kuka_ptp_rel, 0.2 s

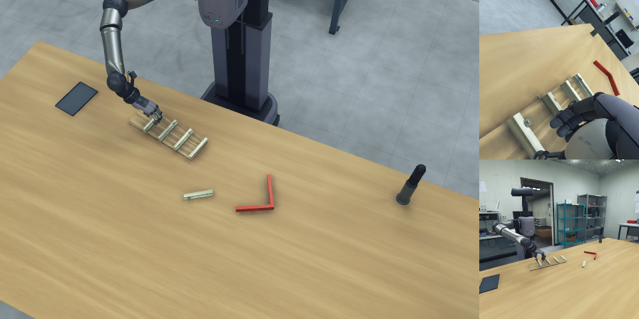R joints 94 32 66 72 141 56 106, 531 -39 49, -5 3 -100, -7 100 3, 29, tips 13 18 105, 17 60 105, 3 60 105, -11 61 102. Torso joints 698. Base. Camera 1379 789 1552, -47 -25 -85, -46 89 -1

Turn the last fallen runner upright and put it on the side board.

PTP_REL {A1 0.25, A2 0.14, A3 0.29, A4 0.19, A5 -0.11, A6 0.66, A7 -0.97}
GRIP(42.2)
SET_thumb({thumb_x 0.2, thumb_y -8.7, thumb_z 0.1})
SET_index({index_x 0.0, index_y 8.9, index_z -0.2})
SET_middle({middle_x 1.0, middle_y 9.9, middle_z 1.0})
SET_ring({ring_x 0.0, ring_y 9.4, ring_z 0.0})
